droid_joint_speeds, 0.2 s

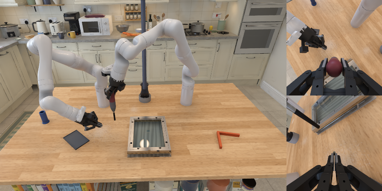R joints -43 52 -30 105 -15 58 93, 401 -297 83, -24 68 -69, 84 -21 -50, 2. L joints 45 39 -1 59 -25 77 -97, 384 -195 287, -24 -35 -90, -82 57 0, 34. Camera 1246 -21 798, -86 1 -52, 2 100 -2

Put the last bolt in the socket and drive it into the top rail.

[-0.22, 0.57, -0.41, -0.14, 0.09, 0.16, 0.86, 1.00, 0.02, 0.02, -0.01, 0.10, -0.01, -0.13, 0.03, 0.99]
